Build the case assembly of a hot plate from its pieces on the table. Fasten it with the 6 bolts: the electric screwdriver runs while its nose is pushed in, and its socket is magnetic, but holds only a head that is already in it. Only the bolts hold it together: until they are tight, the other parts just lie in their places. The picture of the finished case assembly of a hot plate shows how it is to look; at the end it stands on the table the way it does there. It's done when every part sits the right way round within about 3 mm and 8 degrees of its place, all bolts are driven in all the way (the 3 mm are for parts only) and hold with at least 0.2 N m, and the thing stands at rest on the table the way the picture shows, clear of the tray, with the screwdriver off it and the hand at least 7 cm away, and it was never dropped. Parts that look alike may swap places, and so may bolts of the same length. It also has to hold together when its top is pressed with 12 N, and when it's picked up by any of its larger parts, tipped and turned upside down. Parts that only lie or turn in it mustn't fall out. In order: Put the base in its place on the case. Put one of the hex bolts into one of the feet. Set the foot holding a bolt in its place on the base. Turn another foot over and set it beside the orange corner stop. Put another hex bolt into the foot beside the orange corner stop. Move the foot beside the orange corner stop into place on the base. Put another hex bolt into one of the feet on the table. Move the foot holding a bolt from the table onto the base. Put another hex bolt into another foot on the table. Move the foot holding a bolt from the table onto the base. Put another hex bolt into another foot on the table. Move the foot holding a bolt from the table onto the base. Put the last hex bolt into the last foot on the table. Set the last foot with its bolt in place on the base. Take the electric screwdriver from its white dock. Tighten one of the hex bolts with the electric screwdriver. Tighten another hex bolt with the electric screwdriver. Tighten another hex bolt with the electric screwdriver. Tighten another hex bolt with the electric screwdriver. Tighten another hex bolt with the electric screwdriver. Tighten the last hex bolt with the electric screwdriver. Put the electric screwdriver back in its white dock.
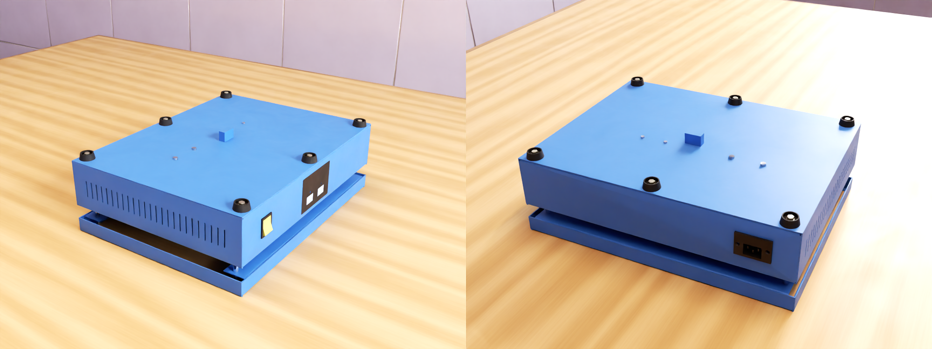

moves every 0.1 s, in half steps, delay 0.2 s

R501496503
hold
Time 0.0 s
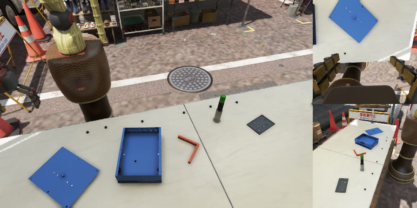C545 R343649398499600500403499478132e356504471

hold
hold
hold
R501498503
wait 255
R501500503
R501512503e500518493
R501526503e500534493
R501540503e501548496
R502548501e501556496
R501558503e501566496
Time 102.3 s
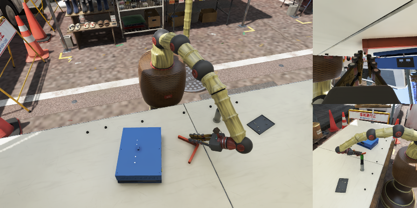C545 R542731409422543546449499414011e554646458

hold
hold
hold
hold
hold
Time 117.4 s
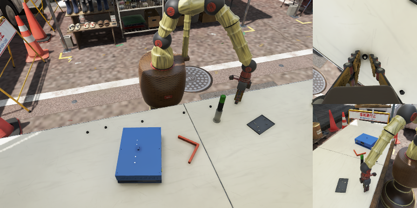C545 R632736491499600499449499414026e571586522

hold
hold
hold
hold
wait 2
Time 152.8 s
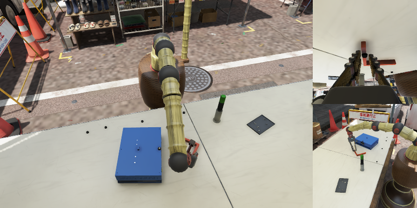C545 R538730385532577556414499550023e510640445

R571470520491466503500
R595488524488456506500
R603496530487452505500
R607498535485450504500
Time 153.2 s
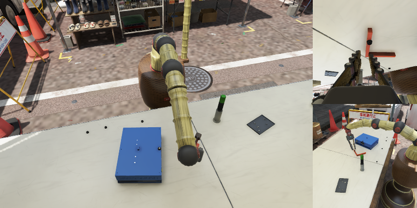C545 R548722387522580556407500536023e521635447

R602496539484450501500
R600498542483452500500
R596498540482452497500
R596498540483452496500
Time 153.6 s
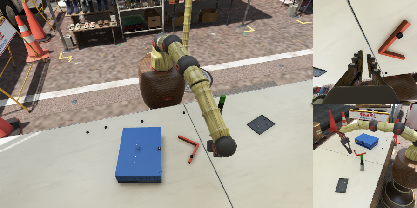C545 R566722392503585553400499507011e535632451

R596498540483450496500
R597500545485450494500
R596502551485450494500
R596500551486450493500
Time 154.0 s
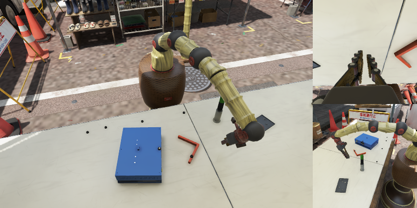C545 R587723399488590541404499473011e551626460

R595500553487448491500
R593498552486448488500
R591500555487448486500
R590496557489446485500e543490554
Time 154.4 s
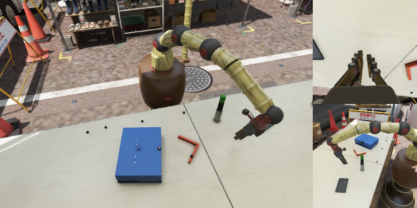C545 R607724408480594526419499441011e564621470

R588498559490444483500
R588498559490442483500
R591496558493442483500
R592500561494442481500
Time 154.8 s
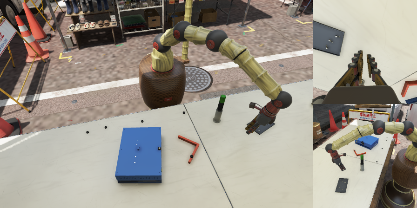C545 R626725418482598510447499415011e572615482

R587504557496444481500
R575502549498448482500
R557500537500458486500
R536502525501472488500
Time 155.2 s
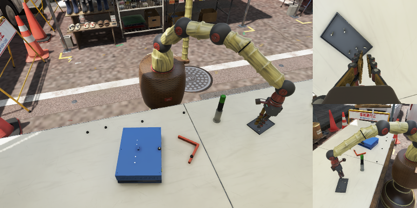C545 R647725430493600499490499401011e579611493

R520498514500484493500
hold
R499496504501498498500
hold
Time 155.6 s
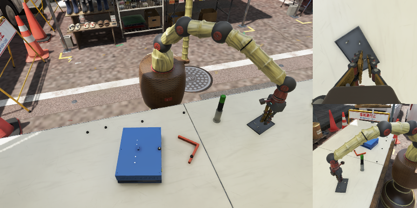C545 R655726435499600498508498400011e580611495

hold
hold
hold
hold
hold
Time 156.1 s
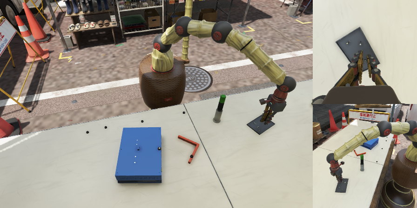C545 R655726435499600499508499400011e580611495

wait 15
R492498502
R482502502
R464514499500502500500
R453522497
R456530497499502497500
R471534500499502497500
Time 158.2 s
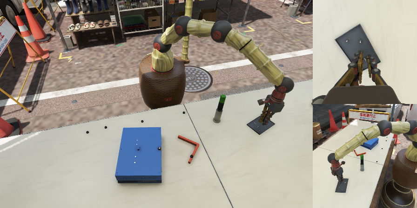C545 R652728435499600499508499400011e579610495

R486528503500502500500
R495522504
R499508502
hold
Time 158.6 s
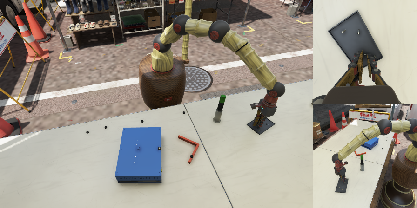C545 R646735434500600499507499400011e576610493

R497498501
hold
hold
hold
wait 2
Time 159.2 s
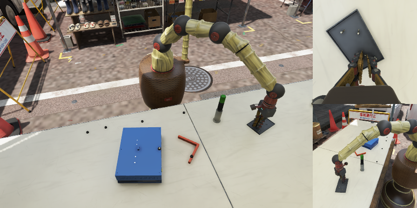C545 R646736434500600499507499400011e577611493

hold
hold
R497498501500500500495
hold
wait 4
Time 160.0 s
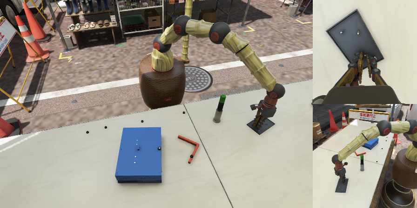C545 R646736434500600499507499400010e577612493

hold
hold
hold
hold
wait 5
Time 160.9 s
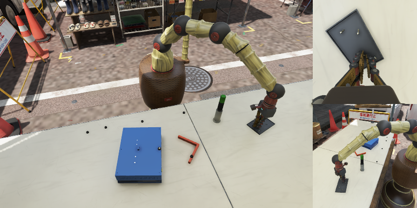C545 R646736434500600499507499400006e577612493

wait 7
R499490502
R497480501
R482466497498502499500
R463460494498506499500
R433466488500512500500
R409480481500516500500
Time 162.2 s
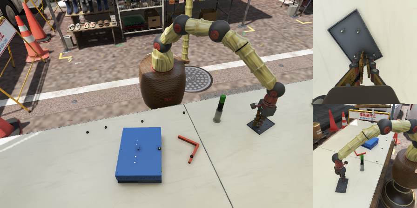C545 R644733434500600499506499400006e576609493

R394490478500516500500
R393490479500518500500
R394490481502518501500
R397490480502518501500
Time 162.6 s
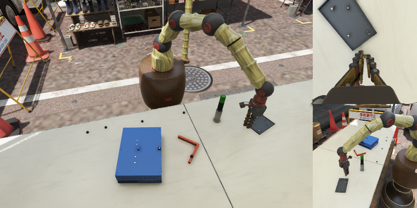C545 R626730430501600499495499400007e566600493

R397488477499518502500
R393488479499518502500
R391488478499518502500
R391490478502516501500
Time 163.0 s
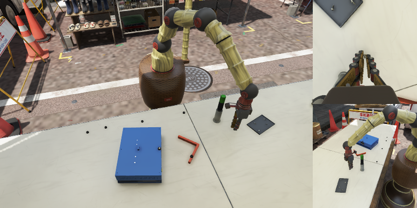C545 R603728425501600498481499402006e552591491

R392490477502516501500
R394490478501518503500
R393492479501518503500
R395492479499518502500
